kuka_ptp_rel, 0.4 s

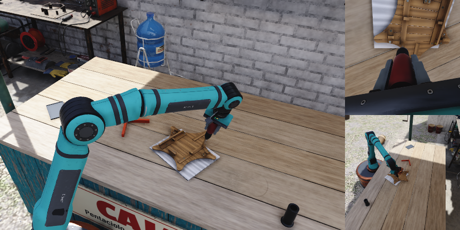R joints 40 18 82 17 83 -39, 682 -446 924, 14 26 -96, 5 96 27, 34. Base. Camera -267 -667 1732, 73 32 -61, 41 -91 2

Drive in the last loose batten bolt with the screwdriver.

PTP_REL {A1 1.00, A2 -0.10, A3 -0.19, A4 2.40, A5 0.93, A6 -1.32}
GRIP(24.3)
SET_base({forward 0.1, left 0.1, turn_left 0.05})
